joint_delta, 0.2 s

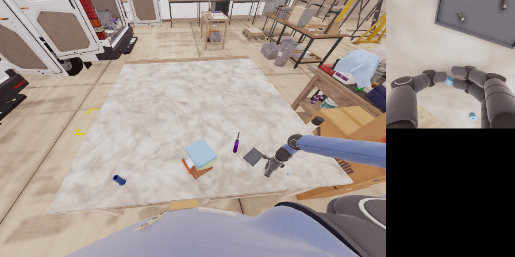R joints 47 76 -92 105 -52 -20 154, 446 -588 5, -5 -2 -100, 75 -66 -2, 7, tips 0 -17 159, 15 9 158, -15 14 160. Torso joints 912. Base. Head -4 51. Camera 130 -15 961, 62 -4 -78, -7 -100 -1

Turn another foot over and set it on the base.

R503514506516503506490493t500504498i500500500m500492496 B500500500
